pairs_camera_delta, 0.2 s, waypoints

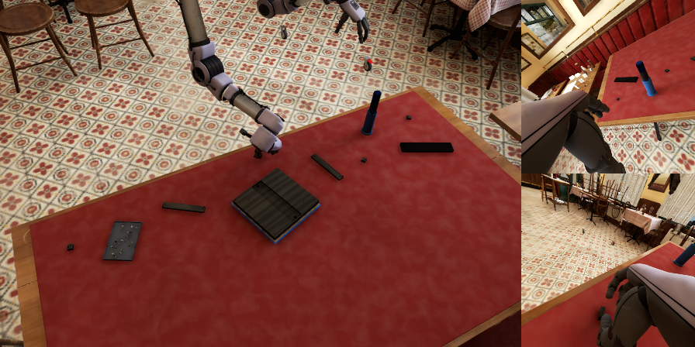R 2 -85 1592, -28 51 81, 58 -58 57, 14, tips 15 26 109, 23 67 109, 5 44 74, -11 40 66, -27 38 59. L 369 -573 1683, 0 64 77, -83 -43 36, 96, tips 15 12 123, 26 -105 124, 5 -106 125, -16 -106 122, -40 -102 103. Base. Camera 1205, 0 -64 -77

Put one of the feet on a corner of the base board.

R: position x=-2 y=+7 z=+11 rotation rx=+1.0 ry=-3.0 rz=+1.8 thumb thumb_x=+0 thumb_y=+0 thumb_z=+0 index index_x=+0 index_y=+0 index_z=+0 middle middle_x=+0 middle_y=+0 middle_z=+0 ring ring_x=+0 ring_y=+0 ring_z=+0 little little_x=+0 little_y=+0 little_z=+0 | L: position x=+0 y=+0 z=+0 rotation rx=-0.1 ry=-0.1 rz=+0.0
